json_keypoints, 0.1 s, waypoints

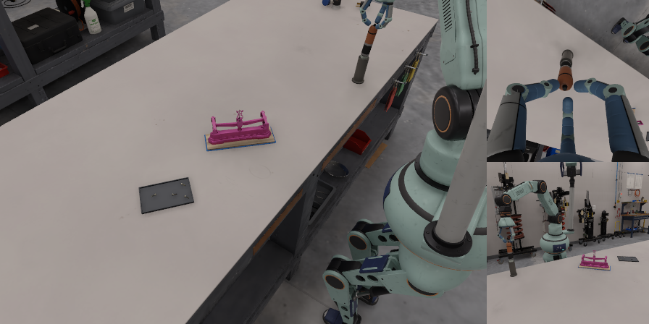R 362 -459 244, 6 -2 -100, 0 100 -2, 26, tips 0 -24 144, 17 10 142, -18 10 142. Base. Camera -22 788 836, 42 -54 -73, -79 -61 -1
{"arm": {"points": [355.1, -456.4, 363.4, 362.3, -481.7, 244.0, 362.3, -435.5, 243.2], "thumb": [0.0, -23.6, 143.7], "index": [16.8, 9.6, 142.1], "middle": [-17.7, 10.1, 142.0]}, "base": [0.0, 0.0, 0.000]}

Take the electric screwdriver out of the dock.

{"arm": {"points": [363.7, -458.6, 328.0, 364.8, -494.2, 208.1, 364.1, -424.1, 207.8], "thumb": [0.0, -33.3, 146.7], "index": [28.6, 16.6, 146.7], "middle": [-28.6, 17.1, 146.5]}, "base": [0.0, -0.5, 0.000]}
